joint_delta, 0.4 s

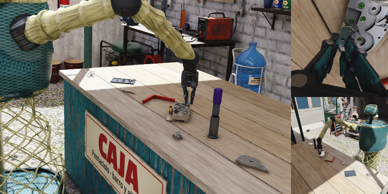R joints 122 44 30 92 -54 -41 -40, 831 -359 72, 18 23 -96, -87 49 -4, 13. Torso joints 584. Base. Camera -11 -1999 643, 33 89 -30, 94 -33 6

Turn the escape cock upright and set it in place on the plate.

R496500497503496513503487 B500500500
